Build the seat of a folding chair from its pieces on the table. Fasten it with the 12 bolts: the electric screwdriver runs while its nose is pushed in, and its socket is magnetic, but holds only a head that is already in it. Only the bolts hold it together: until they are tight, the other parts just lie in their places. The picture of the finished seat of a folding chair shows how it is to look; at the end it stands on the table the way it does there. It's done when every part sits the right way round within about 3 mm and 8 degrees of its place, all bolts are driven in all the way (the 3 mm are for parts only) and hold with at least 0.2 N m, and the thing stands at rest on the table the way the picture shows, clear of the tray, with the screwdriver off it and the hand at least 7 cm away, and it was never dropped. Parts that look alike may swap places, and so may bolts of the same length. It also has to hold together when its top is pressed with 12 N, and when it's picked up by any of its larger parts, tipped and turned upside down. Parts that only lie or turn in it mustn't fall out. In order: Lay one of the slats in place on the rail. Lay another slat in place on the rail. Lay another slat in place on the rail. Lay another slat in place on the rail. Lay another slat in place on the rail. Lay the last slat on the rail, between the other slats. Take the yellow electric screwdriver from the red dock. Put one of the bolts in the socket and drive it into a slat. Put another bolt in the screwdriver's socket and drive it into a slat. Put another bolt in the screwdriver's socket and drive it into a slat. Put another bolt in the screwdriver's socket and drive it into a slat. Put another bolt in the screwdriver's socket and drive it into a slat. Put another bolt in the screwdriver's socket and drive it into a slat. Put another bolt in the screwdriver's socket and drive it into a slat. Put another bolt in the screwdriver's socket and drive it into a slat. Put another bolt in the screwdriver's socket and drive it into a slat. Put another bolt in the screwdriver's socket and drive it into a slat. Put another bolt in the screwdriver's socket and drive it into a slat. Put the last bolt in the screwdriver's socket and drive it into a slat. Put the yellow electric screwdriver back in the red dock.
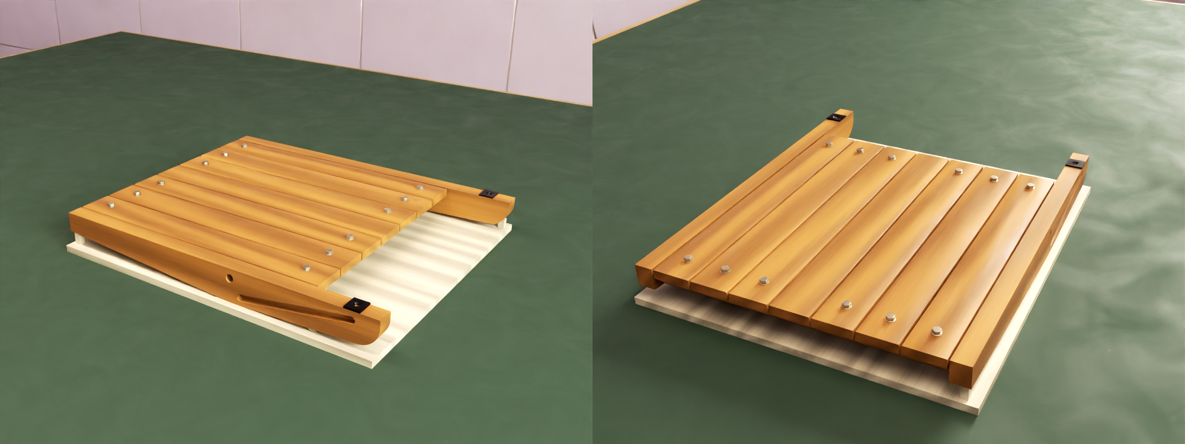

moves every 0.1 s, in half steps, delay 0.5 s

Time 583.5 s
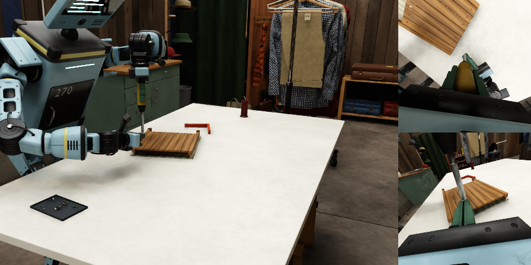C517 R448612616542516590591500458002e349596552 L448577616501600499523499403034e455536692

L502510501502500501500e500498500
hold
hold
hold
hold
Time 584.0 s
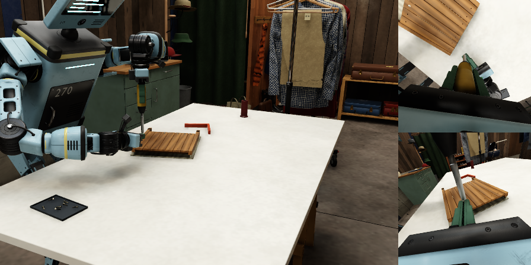C517 R448613617542516589591500458002e349595552 L448578616500600499523499403034e455537692

L498502499
L498496499
L498496499
hold
hold
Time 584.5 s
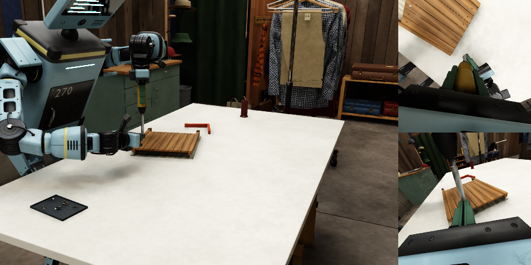C517 R448613616542516589591500458002e349596552 L448578616500600500524500403034e455536692

hold
hold
hold
hold
hold
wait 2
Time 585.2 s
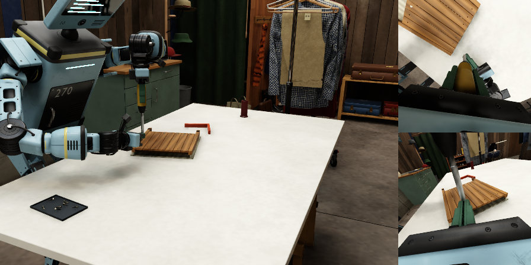C517 R448612616542516590591500458002e349596552 L448578616500600500523500403034e455535692

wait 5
R499498502500500500514
R499498502500500500513
hold
hold
hold
R500502500
hold
hold
hold
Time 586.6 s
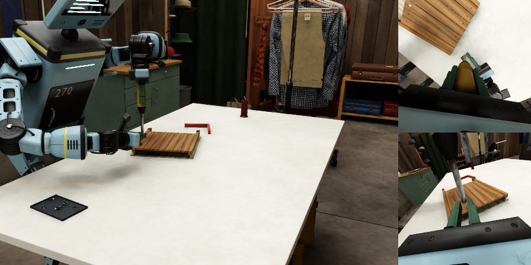C517 R448612617542516590591500458015e349595552 L448578616500600499523499403034e455536692

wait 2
L499488502
L499470502
R496498489 L500468517
R487496470 L499482544
R479502447494502511500 L502500571
R473512425485504526500 L503512587e532508581
R467516411478506536503 L502520594
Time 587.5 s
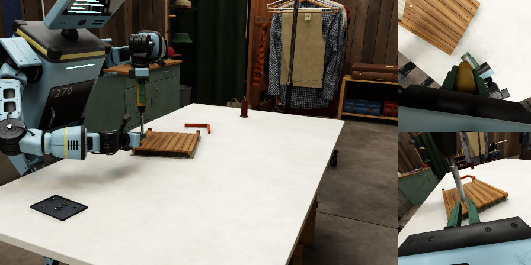C517 R448612617542516590591500458015e349596552 L448575616500600499523499403034e455534692

R465516404475508541500 L500522597
R463522403474512545500 L496526599
R464516398473514542495 L492522601e514514595
R462518397472516541500e480448473 L493524600
R461520399472518541500 L496522599
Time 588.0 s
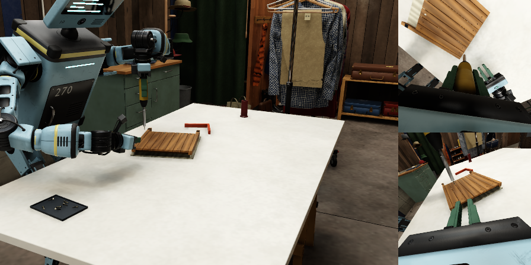C517 R442613600541531586588510455015e343586546 L448575635501600499523499403034e462535710

R465514397471520538500 L501514596
R461528401471522538500 L500524597
R462518400469522534500 L500518590
R456516398468524533503e492466491 L500516577
R456514398469526532500 L500512557
